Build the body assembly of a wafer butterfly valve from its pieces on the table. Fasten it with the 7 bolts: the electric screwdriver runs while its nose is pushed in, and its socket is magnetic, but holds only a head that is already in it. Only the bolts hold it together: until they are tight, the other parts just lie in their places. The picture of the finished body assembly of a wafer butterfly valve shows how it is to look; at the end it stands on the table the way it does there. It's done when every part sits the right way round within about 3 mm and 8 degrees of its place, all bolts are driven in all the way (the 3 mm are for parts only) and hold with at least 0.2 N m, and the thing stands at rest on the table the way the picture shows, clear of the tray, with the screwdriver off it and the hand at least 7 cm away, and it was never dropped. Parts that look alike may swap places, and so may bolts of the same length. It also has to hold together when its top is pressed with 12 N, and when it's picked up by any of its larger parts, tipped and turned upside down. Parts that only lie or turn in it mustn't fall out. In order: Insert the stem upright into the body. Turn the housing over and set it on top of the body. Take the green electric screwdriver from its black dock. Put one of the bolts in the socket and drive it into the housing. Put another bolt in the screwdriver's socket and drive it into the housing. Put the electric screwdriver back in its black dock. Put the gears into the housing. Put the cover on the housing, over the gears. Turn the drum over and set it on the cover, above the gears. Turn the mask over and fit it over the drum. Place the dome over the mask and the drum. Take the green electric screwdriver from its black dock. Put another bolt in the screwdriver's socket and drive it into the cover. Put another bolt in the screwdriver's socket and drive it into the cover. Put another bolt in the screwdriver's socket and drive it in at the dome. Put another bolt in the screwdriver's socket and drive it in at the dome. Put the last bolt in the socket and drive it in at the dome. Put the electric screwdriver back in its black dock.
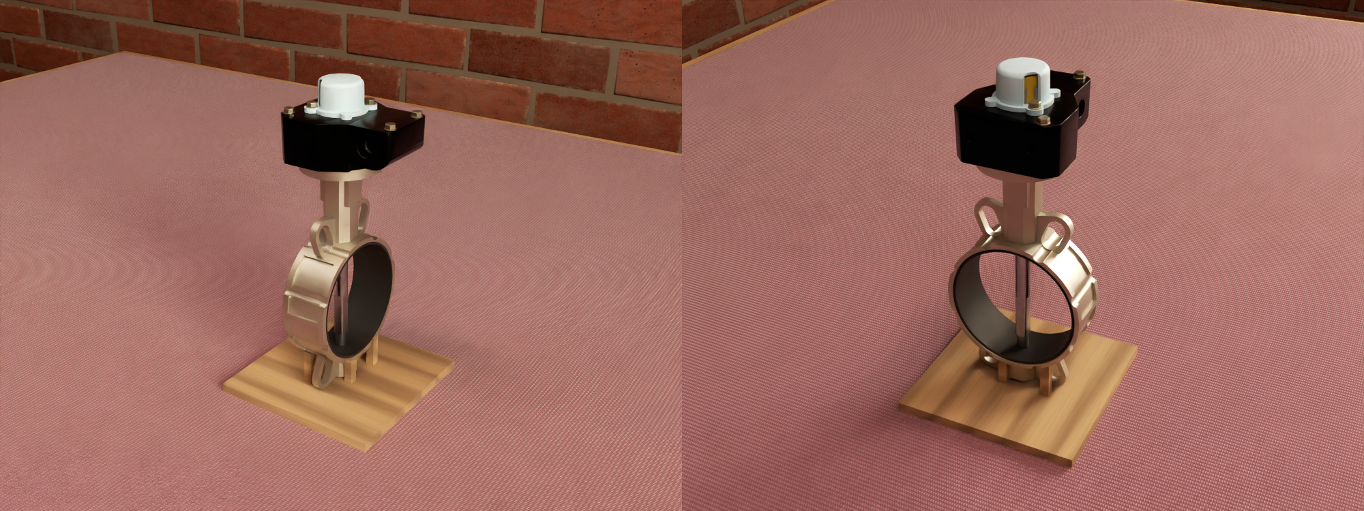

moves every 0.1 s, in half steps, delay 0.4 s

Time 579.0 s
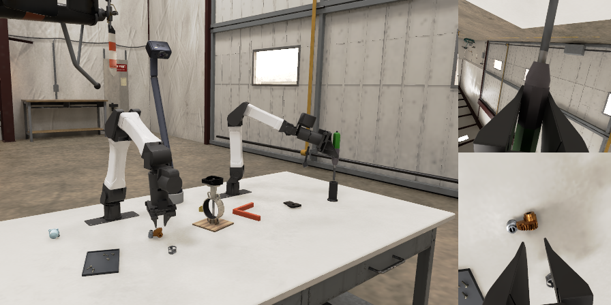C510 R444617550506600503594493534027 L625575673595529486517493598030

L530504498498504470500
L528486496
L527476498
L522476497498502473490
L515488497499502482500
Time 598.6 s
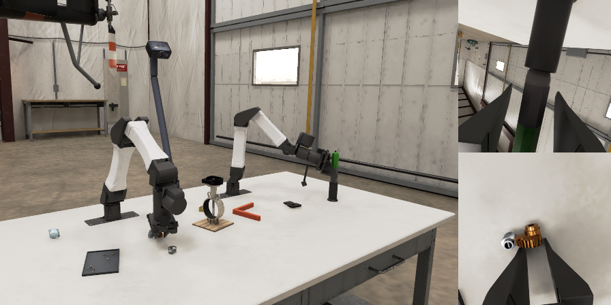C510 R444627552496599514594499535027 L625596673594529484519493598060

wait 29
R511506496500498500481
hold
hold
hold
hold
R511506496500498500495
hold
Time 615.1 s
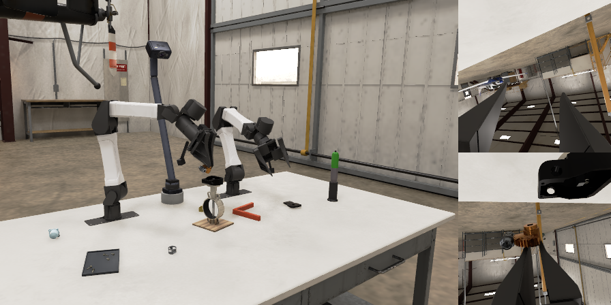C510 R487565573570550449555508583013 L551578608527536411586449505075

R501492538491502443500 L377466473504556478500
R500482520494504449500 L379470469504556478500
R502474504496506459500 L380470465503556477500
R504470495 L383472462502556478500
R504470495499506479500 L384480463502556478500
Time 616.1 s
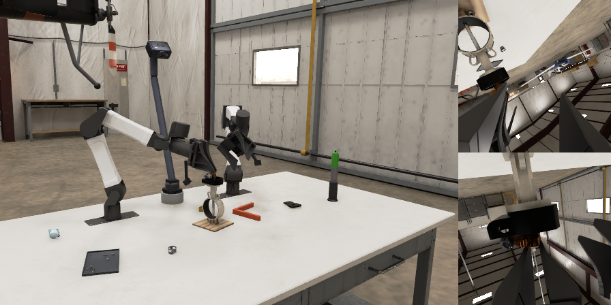C510 R489573587586515450550499586013 L510570596478539411559433456075

hold
hold
hold
L490492497500506497500
hold
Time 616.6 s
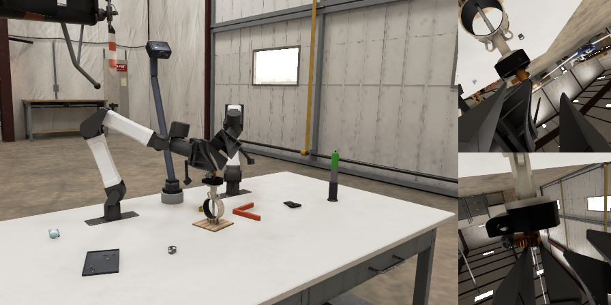C510 R489572587585514450551498586013 L497569594464540416544428446075

hold
hold
hold
hold
hold
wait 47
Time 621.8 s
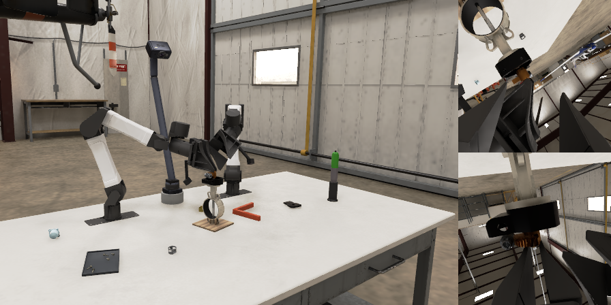C510 R489572587585514450551498586013 L496569594463541416543428446075

hold
hold
hold
hold
hold
hold
hold
hold
hold
hold
hold
hold
hold
hold
hold
hold
hold
hold
hold
hold
hold
L492494497
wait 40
R501486498499500492500
R503502502500500497500
R505514506500498503500
R504520508499498504500
R503524510
R503524510499498507500
R500520510
hold
R499518507
hold
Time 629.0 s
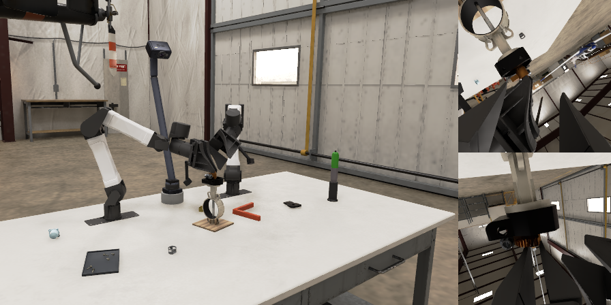C510 R489574587585515450551499586013 L496569594463541416543428446075

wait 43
R499516504
R496506502500500500500
R494502501
R492504501
R492508501500500503500
R490512500499500504500
R488514499
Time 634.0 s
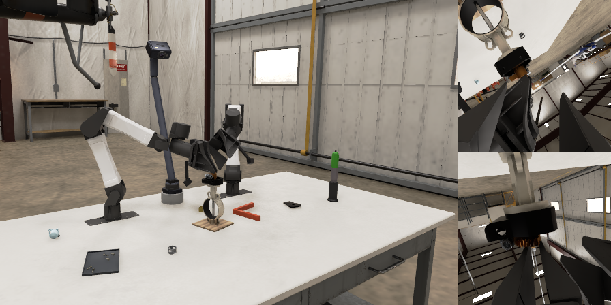C510 R489574587585515450551499586013 L496568594463540416543428446075

R487518497499500507500
R485522496498500509500
R484526498497500510500
R482528496
hold
R482528496499500512500
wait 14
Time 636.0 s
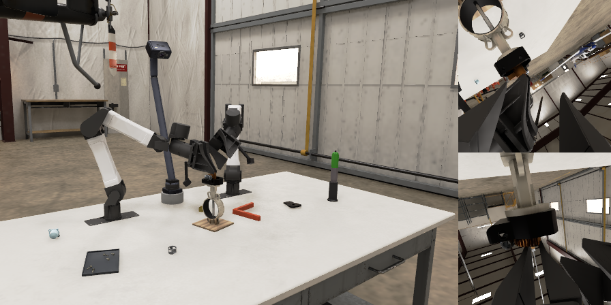C510 R489575587585516450550499586013 L496568594463540416543428446075

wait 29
R487522497
R493522499501500508500
R500524500504498505500
R504524501504498501500
R507524501506498499500
R506532502504498501500
R503538502505498504500
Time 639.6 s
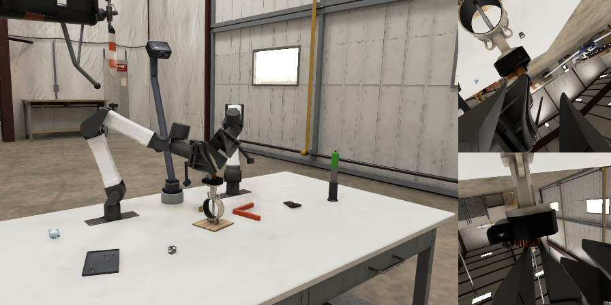C510 R489575587585516450550499586013 L496568594463540416543428446075

R500538503504498505500
R499538502502498507500
R497534500
hold
hold
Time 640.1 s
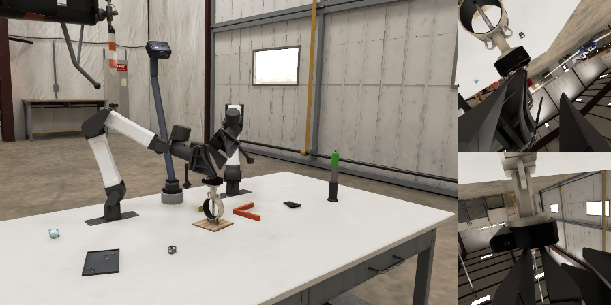C510 R489578587585517451550499587013 L496568594463540416543428446075

hold
hold
hold
hold
hold
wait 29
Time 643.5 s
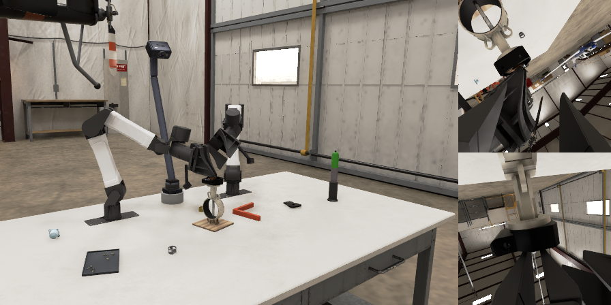C510 R489578587585517451550499587013 L496568594463540416543427446075

hold
hold
hold
hold
R500518500502498504500
R504498501501500498515
R507488501501500496509
hold
R507488501
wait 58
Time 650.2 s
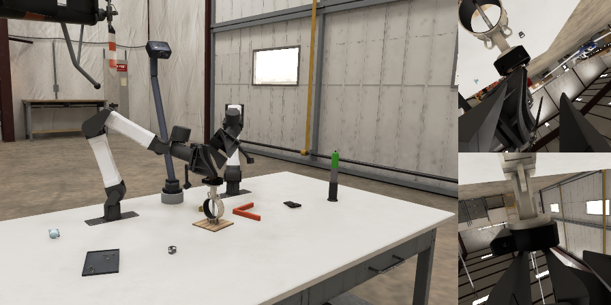C510 R489578587585517451550499586022 L496568594463540416543427446075

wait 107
R504490501501500496500 L498502499503502500500
R500484503 L512504497504496501500
R495476504504502495500 L528506496508488503500
R485466509 L546516496512480504500
R476454512502502497500 L566528496517472508500
R467442510499496504500 L587540499523464510500
R465434506495492514500 L602550503526458512500
R466440489492488524500 L609556509529454515500
R466456476491482538500 L611558513529450515500
R463484469489476553500 L608558518529448518500
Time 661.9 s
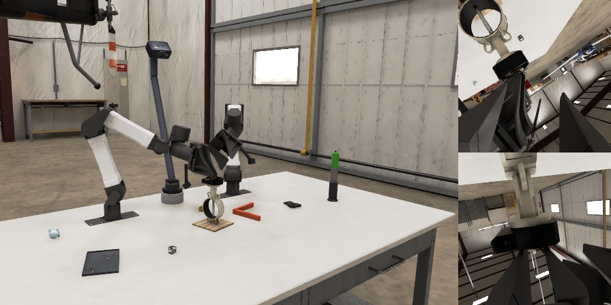C510 R489577588585517451550499587022 L500570593466542416546429446075

R457506461492472562540 L604554523528448519500
R439512468497466566540 L603550527528448519500
R422516477501462567540 L604546533526446518500
R406522488510458566523 L603546540525446520500
R391530496515456565500 L601550546525446520500
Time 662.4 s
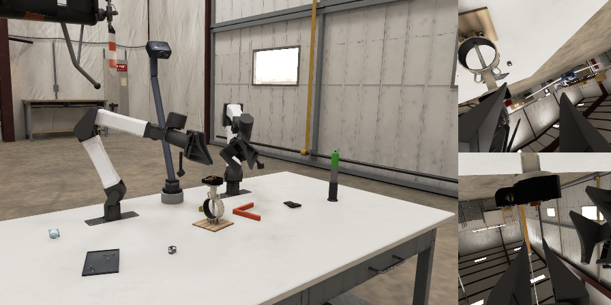C510 R485566586586522454546504589022 L517579595483553417563440450075

R381536506522456560500 L601552553527446521500
R378536517528456555500 L597554558527446521500
R383532530532458547500 L591552563524446521500
R395522540532462537500 L585550566524446521500
R417514545528468526500 L579546571522444520500
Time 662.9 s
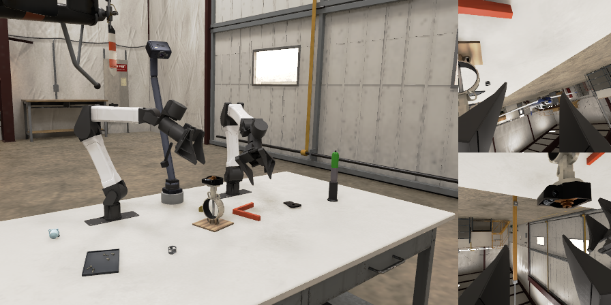C510 R475565578581548465531515594075 L535589600501563423581454463075

R440506542522474517500 L576546575522444520500
R460498532 L575544576521444522500
R477492523509486505500 L573544579521444522500
L570542582521444522500
L565540586521444522500
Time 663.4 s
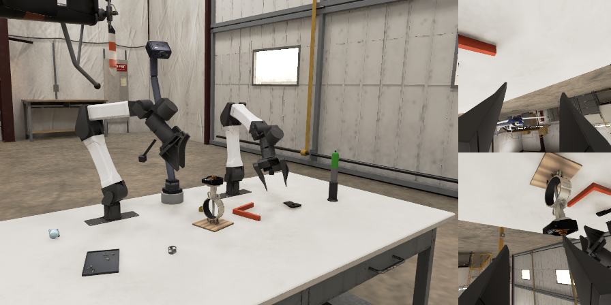C510 R458571577570570486513507599075 L551598610514574434593467483075

L556536587521444522500
L552534589518444522500
L547534590518444522500
L541536590517446521500
L535536585517450521500
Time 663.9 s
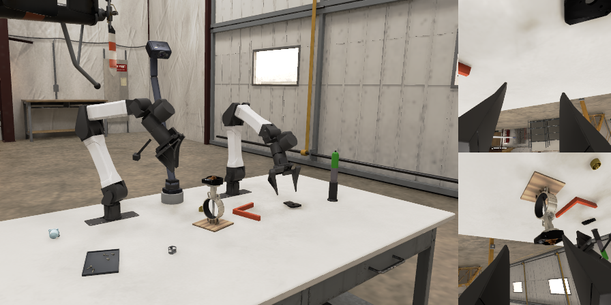C510 R454572581566575495506501600075 L563606624523583449597479509075

L528532572515456517500
L518522555513466513500
L511512534508476509500
L507504521
hold
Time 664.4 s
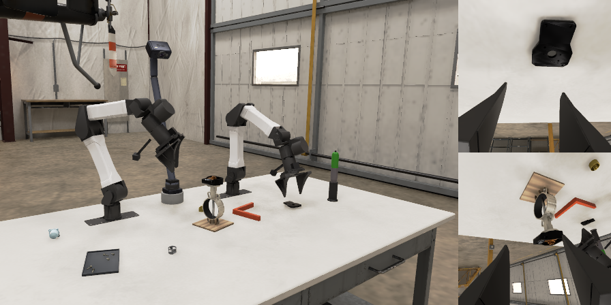C510 R454572581566575496506501600075 L571613639525590465592488536075

hold
hold
hold
L508500503
hold
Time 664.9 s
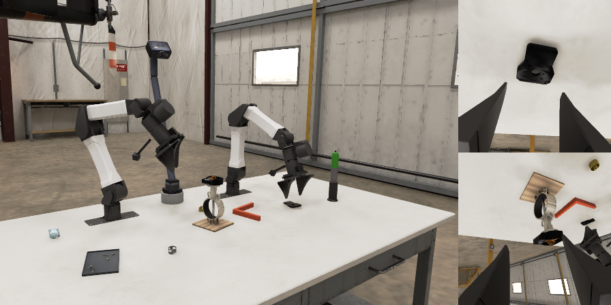C510 R454572581566575496506501600075 L573616646525593472588491547075

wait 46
L507504501
L508508496502500504500
L507522491504502508500
L508538486509502512500
L508546483509504515500
L508548483510502513500
L505538486507502511500
